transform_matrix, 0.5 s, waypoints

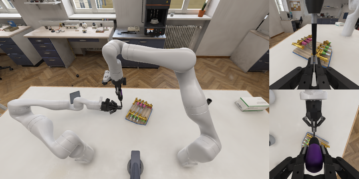R 391 121 285, 0 0 -100, 100 8 0, 35. L 389 145 92, 8 -96 -26, -100 -9 0, 2. Camera -81 2 826, 68 2 -73, 3 -100 0
right matrix: -0.075 0.997 -0.002 0.391 0.997 0.075 -0.001 0.121 -0.001 -0.002 -1.000 0.285; gripper: 0.035
left matrix: 0.026 -0.996 0.085 0.389 -0.255 -0.089 -0.963 0.145 0.967 0.003 -0.256 0.092; gripper: 0.002

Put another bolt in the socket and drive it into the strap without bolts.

right matrix: -0.073 0.997 -0.002 0.391 0.997 0.073 -0.002 0.121 -0.002 -0.002 -1.000 0.286; gripper: 0.000
left matrix: 0.032 -0.996 0.086 0.388 -0.259 -0.091 -0.962 0.155 0.965 0.009 -0.261 0.091; gripper: 0.017
